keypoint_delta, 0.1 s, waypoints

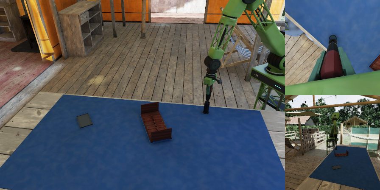R 466 914 1368, 4 100 -3, -65 0 -76, 34. Base. Camera 1097, -2 56 83, 100 3 0

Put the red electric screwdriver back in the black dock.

R500523500479499475521499525 B500500500
